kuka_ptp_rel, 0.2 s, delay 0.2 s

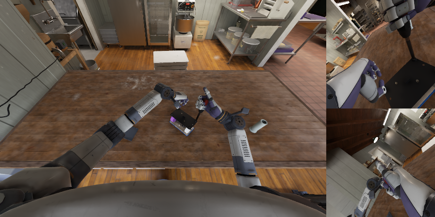R joints -2 18 7 104 116 -58 7, 476 -155 294, -10 98 18, 98 7 16, 0, tips 68 94 80, 21 40 74, 5 33 60, -12 30 57, -27 40 69. L joints 45 3 -51 72 50 -58 -13, 586 -124 131, 1 -15 -99, -51 85 -14, 2, tips 18 -34 107, 18 -60 108, 7 -43 75, -10 -40 66, -21 -39 59. Torso joints 753. Base. Head 0 52. Camera 125 0 697, 61 0 -79, 0 -100 0

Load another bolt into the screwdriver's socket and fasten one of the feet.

R: PTP_REL {A1 0.07, A2 0.02, A3 0.01, A4 -0.10, A5 0.03, A6 -0.04, A7 -0.01}
